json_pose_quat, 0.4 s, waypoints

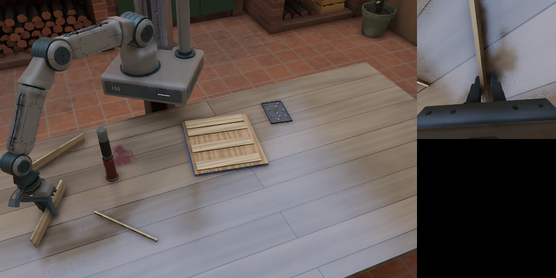R 670 -124 19, -3 19 -98, 12 -97 -20, 17. Base. Camera 1377 596 1097, -73 -17 -66, -23 97 0
{"arm": {"position": [0.670, -0.124, 0.019], "rotation": [0.098, -0.993, -0.061, 0.008], "gripper": 0.017}, "base": [0.000, 0.000, 0.000]}

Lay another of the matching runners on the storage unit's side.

{"arm": {"position": [0.670, -0.127, 0.017], "rotation": [0.106, -0.992, -0.061, 0.007], "gripper": 0.024}}
